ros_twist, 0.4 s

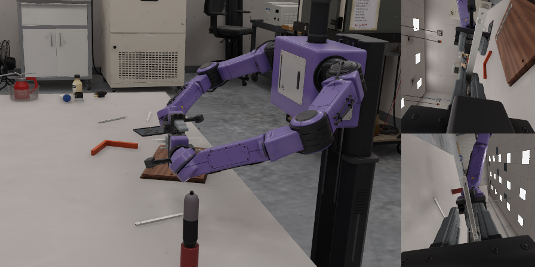R 496 42 159, 0 100 -1, 0 1 100, 33. L 546 100 160, 0 -100 -1, 0 1 -100, 9. Base. Camera 872 1626 667, -25 -92 -29, -97 25 4

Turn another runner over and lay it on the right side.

right_twist: {linear: {x: 0.000, y: 0.060, z: 0.002}, angular: {x: 0.00, y: 0.00, z: 0.00}}
right_gripper: {position: 0.024}
left_twist: {linear: {x: 0.000, y: 0.000, z: 0.000}, angular: {x: 0.00, y: 0.00, z: 0.00}}
left_gripper: {position: 0.000}
cmd_vel: {linear: {x: 0.000, y: 0.000}, angular: {z: 0.000}}
